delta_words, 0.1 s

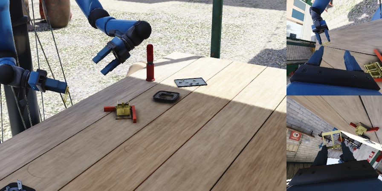R -308 556 1388, 97 23 -8, -8 61 79, 45. L -179 510 1499, -75 53 -40, 32 82 48, 66. Base. Camera 740, -1 39 92, 100 2 0

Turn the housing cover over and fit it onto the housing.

R right 21 up 24 away 37 tipnear 6 ccw 6 tipright 12 close 10 L left 2 up 20 near 10 tipaway 5 ccw 4 tipleft 7 B500500500
